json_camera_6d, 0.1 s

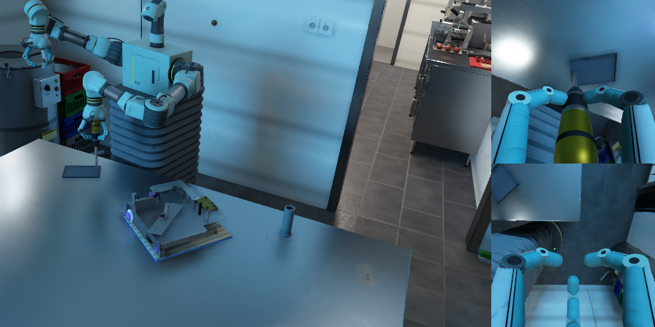R -896 -425 2089, -11 88 46, -63 -42 65, 36, tips 0 -26 133, 23 13 133, -22 13 133. L -609 -104 1940, -10 89 45, -83 18 -53, 28, tips 0 24 132, 17 -8 132, -21 -11 133. Base. Camera 1025, 11 -88 -46
{"right": {"position": [-0.896, -0.425, 2.089], "rotation": [-0.766, 0.219, -0.604, -0.633, -0.416, 0.653], "gripper": 0.036, "thumb": [0.000, -0.026, 0.133], "index": [0.023, 0.013, 0.133], "middle": [-0.022, 0.013, 0.133]}, "left": {"position": [-0.609, -0.104, 1.940], "rotation": [0.555, 0.427, -0.714, -0.826, 0.182, -0.533], "gripper": 0.028, "thumb": [0.000, 0.024, 0.132], "index": [0.017, -0.008, 0.132], "middle": [-0.021, -0.011, 0.133]}, "base": [0.000, 0.000, 0.000]}

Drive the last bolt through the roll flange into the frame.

{"right": {"position": [-0.896, -0.426, 2.089], "rotation": [-0.766, 0.219, -0.604, -0.633, -0.416, 0.653], "gripper": 0.036, "thumb": [0.000, -0.026, 0.133], "index": [0.023, 0.014, 0.133], "middle": [-0.022, 0.013, 0.133]}, "left": {"position": [-0.608, -0.106, 1.939], "rotation": [0.441, 0.445, -0.779, -0.892, 0.124, -0.434], "gripper": 0.013, "thumb": [0.000, 0.005, 0.118], "index": [0.000, 0.003, 0.119], "middle": [0.002, 0.006, 0.112]}, "base": [0.000, 0.000, 0.001]}
